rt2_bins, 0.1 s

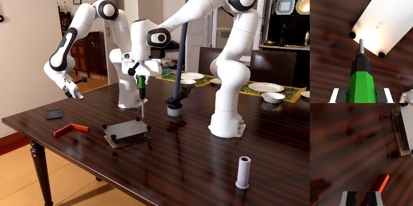R 399 -413 142, -25 70 -66, 49 69 54, 10. L 362 51 304, 2 0 -100, 23 -97 0, 28. Camera 1250 854 632, -73 -59 -35, -63 78 -2

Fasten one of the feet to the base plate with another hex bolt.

0 131 118 126 120 116 145 223 126 134 124 128 128 128 255
